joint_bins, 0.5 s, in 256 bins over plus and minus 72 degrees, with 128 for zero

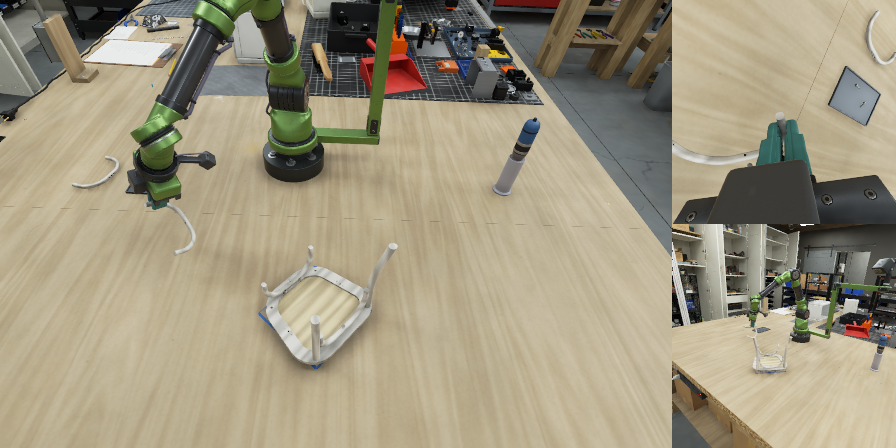R joints 7 21 -22 110 -41 65 20, 295 -248 124, -25 -37 -89, -72 -54 43, 8. Camera 835 110 656, -68 1 -73, -2 100 3

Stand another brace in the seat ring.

89 112 134 147 95 134 187 0
